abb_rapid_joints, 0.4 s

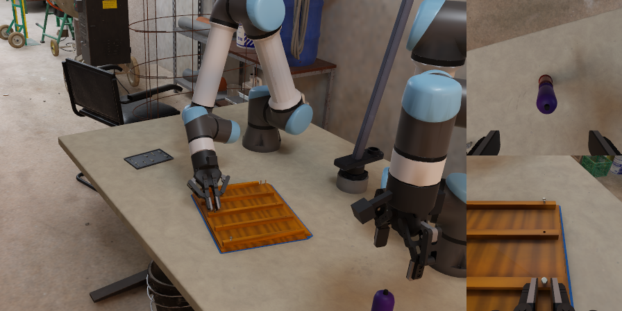R joints 5 26 137 183 47 118, 488 -79 804, 19 71 -68, 97 -25 0, 13. L joints -34 0 97 98 90 -49, 543 581 1056, 1 0 -100, -26 -97 0, 85. Camera 1157 989 1547, -51 -75 -43, -83 55 4
T_ROB_R: MoveAbsJ [5.2,25.9,136.8,183.1,46.5,118.0], vmax, fine, tool0;
T_ROB_R: g_MoveTo 13.2;
T_ROB_L: MoveAbsJ [-33.7,0.1,97.5,97.8,90.0,-48.6], vmax, fine, tool0;
T_ROB_L: g_MoveTo 85.4;

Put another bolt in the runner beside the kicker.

T_ROB_R: MoveAbsJ [5.0,24.4,136.9,181.5,46.4,117.7], vmax, fine, tool0;
T_ROB_L: MoveAbsJ [-33.7,0.3,97.3,97.5,90.1,-48.6], vmax, fine, tool0;
